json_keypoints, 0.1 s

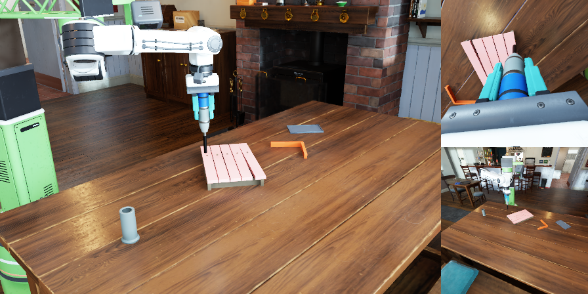R 754 10 253, 0 0 -100, -85 -52 0, 35. Base. Camera 1328 -1084 625, -40 84 -36, 91 42 -3
{"arm": {"points": [753.9, 10.1, 373.0, 777.2, 24.6, 253.0, 730.4, -3.9, 253.0]}, "base": [0.0, 0.0, 0.000]}

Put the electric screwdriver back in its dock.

{"arm": {"points": [744.2, -42.4, 375.6, 752.6, -36.9, 255.6, 735.5, -47.3, 255.6]}}
